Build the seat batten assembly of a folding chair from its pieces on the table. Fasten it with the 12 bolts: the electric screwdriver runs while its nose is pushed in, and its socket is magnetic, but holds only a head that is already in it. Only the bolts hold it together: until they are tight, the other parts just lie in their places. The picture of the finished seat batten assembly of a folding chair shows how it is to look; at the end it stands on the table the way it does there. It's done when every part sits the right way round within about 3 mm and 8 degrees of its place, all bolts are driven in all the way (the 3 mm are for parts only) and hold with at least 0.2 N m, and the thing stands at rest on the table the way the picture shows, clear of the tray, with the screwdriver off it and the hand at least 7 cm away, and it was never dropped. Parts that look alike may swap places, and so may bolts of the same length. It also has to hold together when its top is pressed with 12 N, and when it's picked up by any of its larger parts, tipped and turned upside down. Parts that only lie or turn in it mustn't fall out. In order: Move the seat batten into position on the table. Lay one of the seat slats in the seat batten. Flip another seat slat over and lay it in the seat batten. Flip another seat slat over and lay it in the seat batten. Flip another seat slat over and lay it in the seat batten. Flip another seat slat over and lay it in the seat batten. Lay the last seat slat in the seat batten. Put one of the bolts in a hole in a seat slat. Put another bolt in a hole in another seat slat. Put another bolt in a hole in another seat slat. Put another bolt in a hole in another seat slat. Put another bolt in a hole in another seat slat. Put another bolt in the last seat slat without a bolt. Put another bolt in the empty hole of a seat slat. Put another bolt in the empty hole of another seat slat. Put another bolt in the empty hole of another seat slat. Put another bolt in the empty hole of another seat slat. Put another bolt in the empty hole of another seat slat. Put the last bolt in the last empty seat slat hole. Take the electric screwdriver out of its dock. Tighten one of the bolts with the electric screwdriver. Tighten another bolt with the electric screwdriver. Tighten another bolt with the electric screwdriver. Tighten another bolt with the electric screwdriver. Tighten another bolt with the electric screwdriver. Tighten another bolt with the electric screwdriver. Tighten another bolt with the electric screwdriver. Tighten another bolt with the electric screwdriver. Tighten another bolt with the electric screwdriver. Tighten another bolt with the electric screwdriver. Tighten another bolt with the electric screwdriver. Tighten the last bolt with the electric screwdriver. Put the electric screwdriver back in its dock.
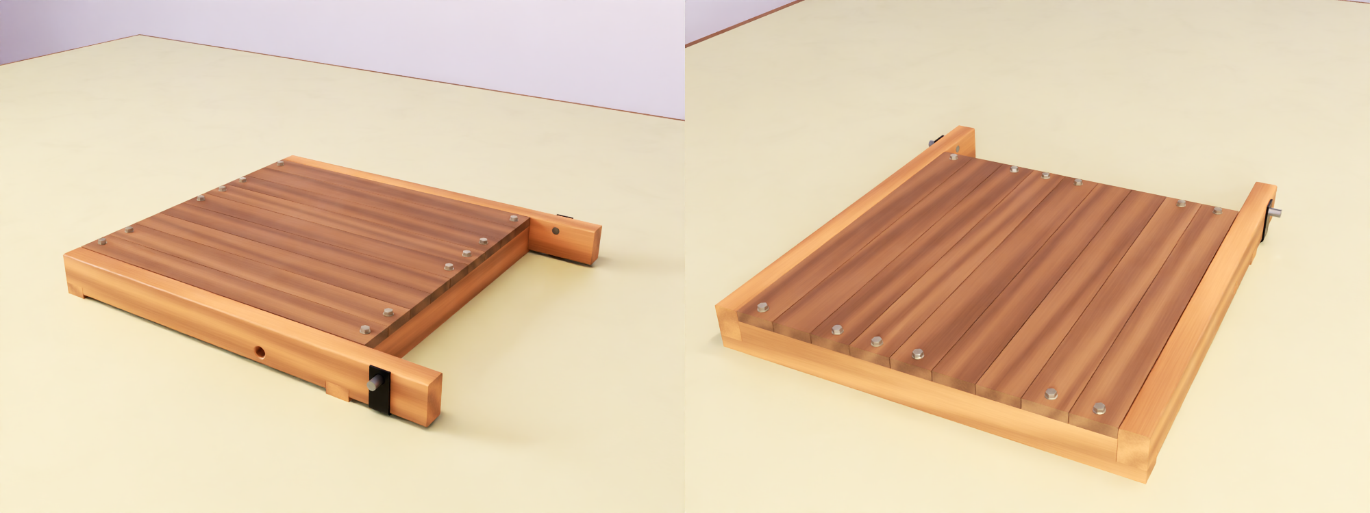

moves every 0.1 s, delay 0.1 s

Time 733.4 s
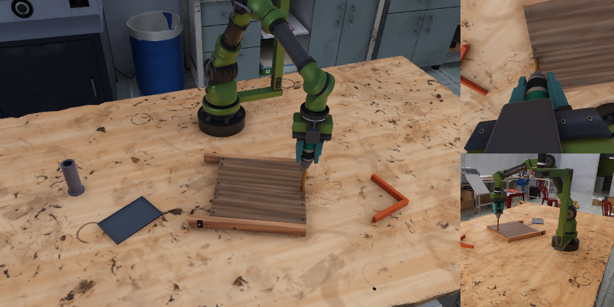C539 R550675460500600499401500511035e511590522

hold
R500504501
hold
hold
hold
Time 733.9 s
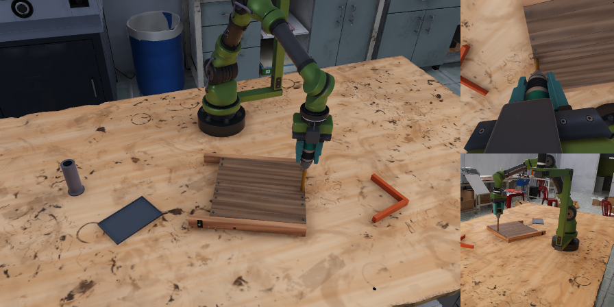C539 R550676460500600500401500511035e511590522

R500504500
hold
hold
R500504501
hold
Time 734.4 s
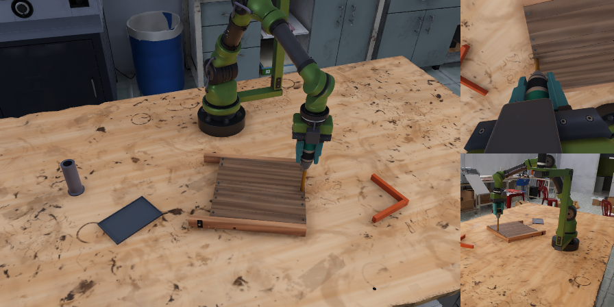C539 R550676460500600500401500511035e511590522

hold
hold
hold
hold
hold
Re505501501
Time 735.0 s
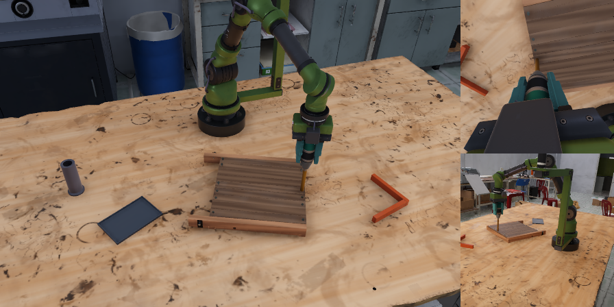C539 R550676460500600499401500511035e511590522

hold
hold
R496504501500500495500
R488502502499500487500
R483502503498500483500
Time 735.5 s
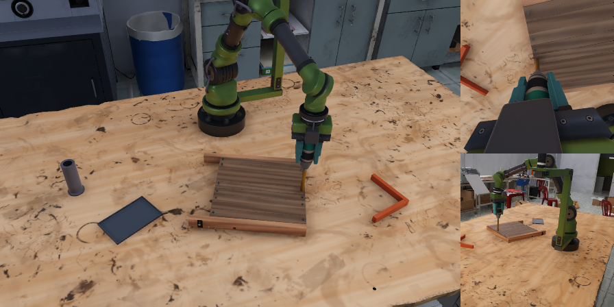C539 R549676460503600499401503511035e511590523

R483504503498500482500
R483505503499500483500
R484506503499500483500
R489505502499500488500
R495500501500500495500
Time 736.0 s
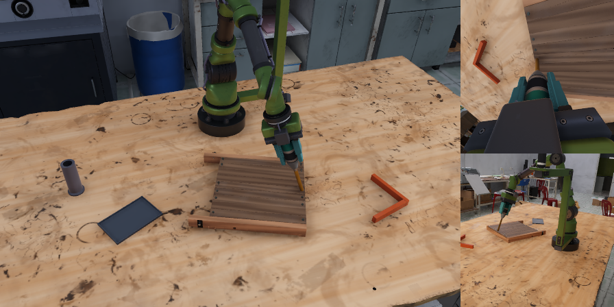C539 R539677462536593495407536511035e499585529

R502495501500499501500
R506490501501499506500
R510486500502500510500
R513487498502500513500
R504490499501500512500
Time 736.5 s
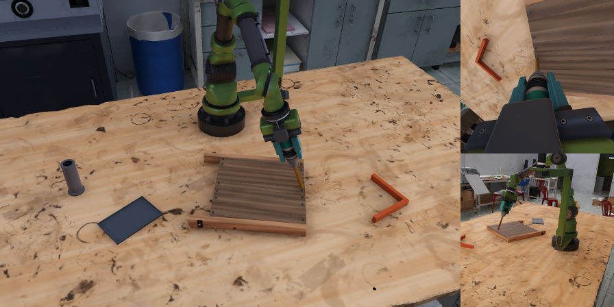C539 R540674462532595496406532511035e500585530

R487495501500500507500
R470498502500500504500
R457499503501500505500
R451498504501500506500
R449498505501500507500
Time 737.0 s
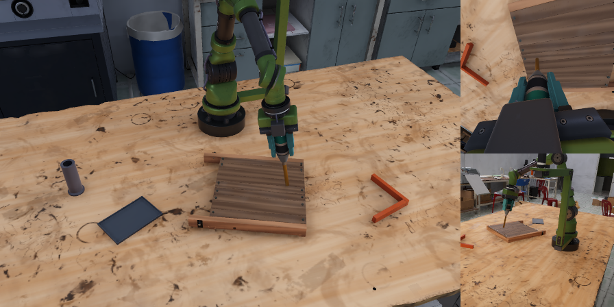C539 R531671462517598497402518511035e499584532

R449498505501500507500
R449498504501501506500
R450498504501501506500
R452498504501500506500
R461499504501500505500
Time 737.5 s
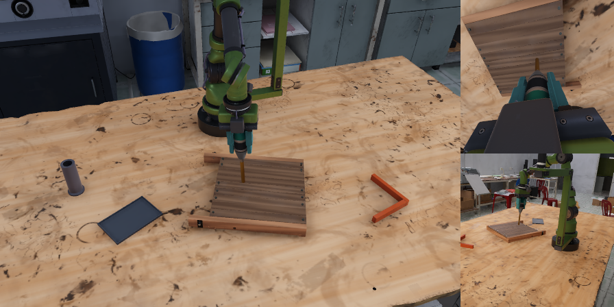C539 R506671465507600499401507512035e495583537

R474499503500500504500
R486499501
R495499500500500501500
R499499500
hold
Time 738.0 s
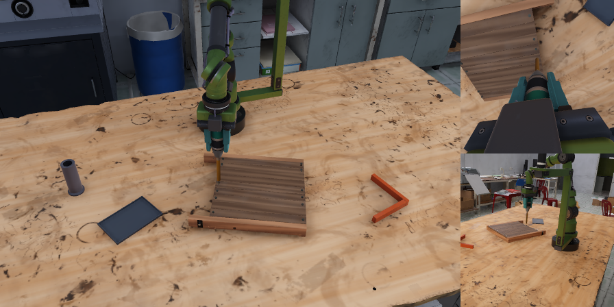C539 R490671467500600500401500512035e493582538

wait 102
R499498499
R497496499500499500500
R497497499
hold
hold
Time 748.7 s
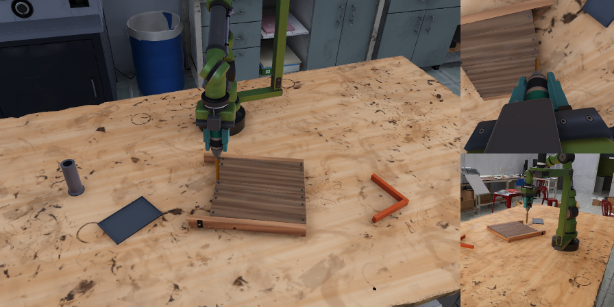C539 R490670466500600500401500511035e493582538

R500499500
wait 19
R501500501
R502502502
R502504503
R501505502
R501507501
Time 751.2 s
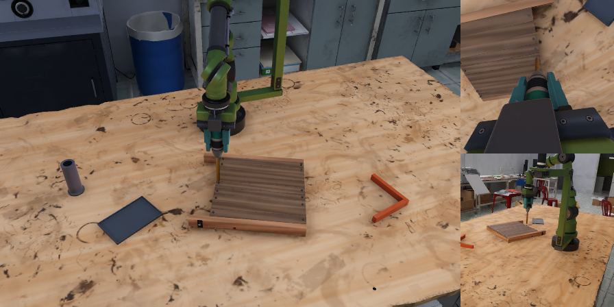C539 R490671467500600500401500511035e493582538

R501508501
R500507500
R500506500
hold
R500503501
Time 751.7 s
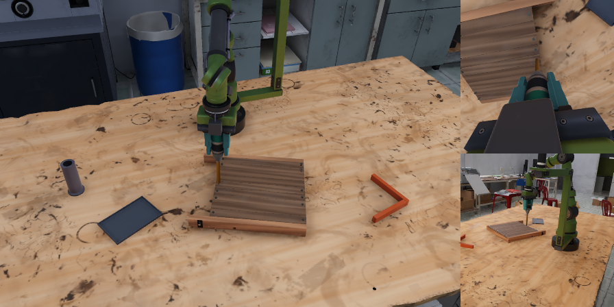C539 R490674467500600500401500511035e493582537

hold
hold
hold
R500503500
R500504500
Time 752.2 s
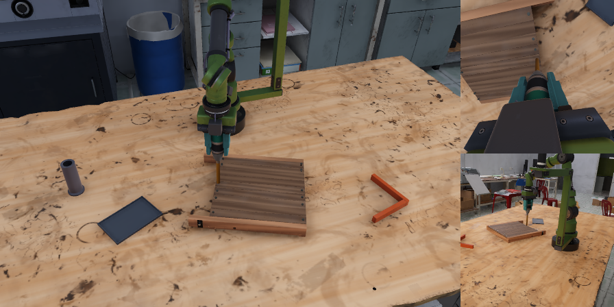C539 R490674467500600500401500511035e493582537

hold
hold
hold
hold
R501504500
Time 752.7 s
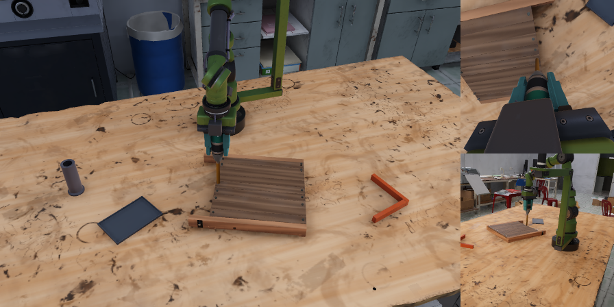C539 R490674467500600500401500511035e493583537

hold
hold
hold
R500503501
hold
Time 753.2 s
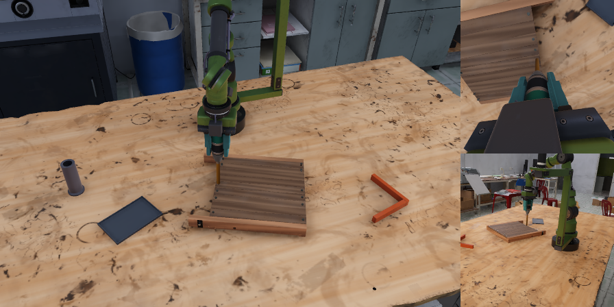C539 R490675467499600500401499511035e493583537

hold
hold
hold
R500504500
hold
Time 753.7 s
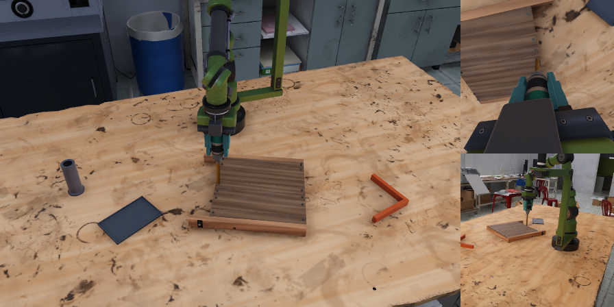C539 R490675467500600500401500511035e493583537

hold
hold
hold
hold
hold
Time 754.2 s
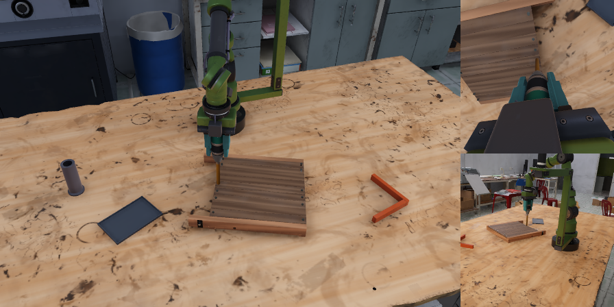C539 R490675467500600500401500511035e493583537

R501504501
hold
R500503500500500500500
hold
hold
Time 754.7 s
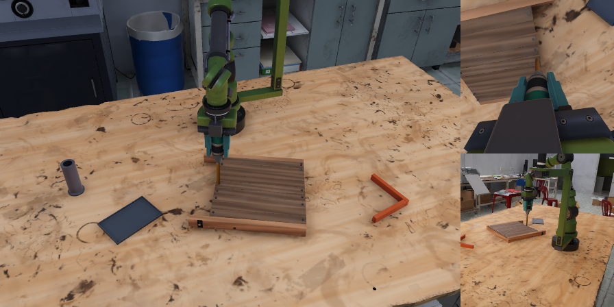C539 R490675467499600500401499511035e493583537

R500503501
hold
hold
R500504500
hold
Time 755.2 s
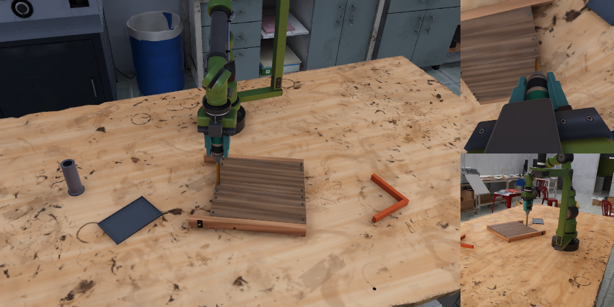C539 R490675467500600500401500511035e493583537

hold
hold
hold
hold
R500503501
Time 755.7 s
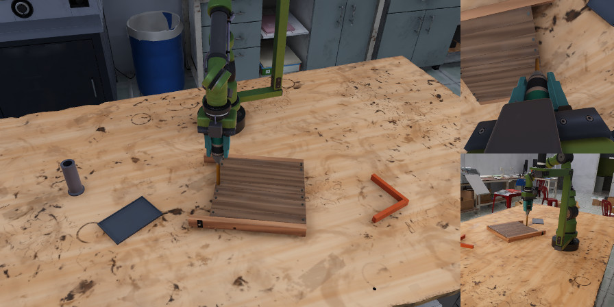C539 R490676467500600500401500511035e493583536

R500504501
hold
hold
hold
hold
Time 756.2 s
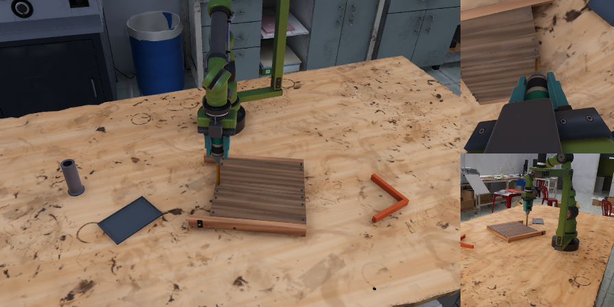C539 R490676467500600500401500511035e493583536

hold
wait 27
R505502500501500505500
R513501499502500512500
R517502499502500517500
R518504499502500517500
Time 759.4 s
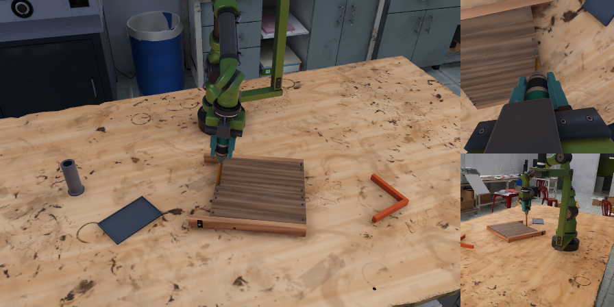C539 R494675467487599502402487511035e495583535

R517506499502500517500
R517507499502500517500
R512505499501500512500
R505500500500500505500
R499494500500500498500
